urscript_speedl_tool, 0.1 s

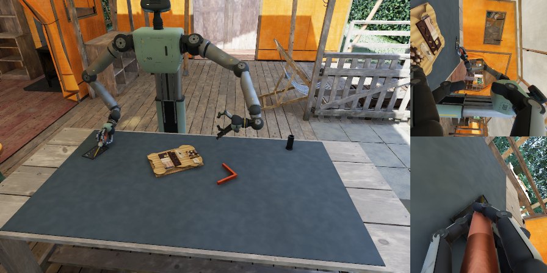R -692 940 1484, -19 45 -87, -63 -74 -24, 27, tips 0 -18 144, 23 -2 146, 0 27 145, -23 0 145. L 67 718 1361, -99 0 10, 0 -100 0, 43, tips 0 31 129, 23 -100 131, 0 -30 130, -23 -102 129. Base. Camera 987, 0 52 86, 100 0 0

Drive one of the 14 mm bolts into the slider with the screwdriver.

speedl(in_tool([0.006, 0.002, -0.003, 0.05, 0.00, 0.68]), a=5) # right
rq_move(230) # right
set_thumb([0.000, 0.000, 0.000]) # right
set_index([0.000, 0.000, 0.000]) # right
set_middle([0.000, 0.000, 0.000]) # right
set_ring([0.000, 0.000, 0.000]) # right
speedl(in_tool([0.000, 0.000, 0.000, 0.00, 0.00, 0.00]), a=5) # left
rq_move(167) # left
set_thumb([0.000, 0.000, 0.000]) # left
set_index([0.000, 0.000, 0.000]) # left
set_middle([0.000, 0.000, 0.000]) # left
set_ring([0.000, 0.000, 0.000]) # left
set_base([0.000, 0.000, 0.00])
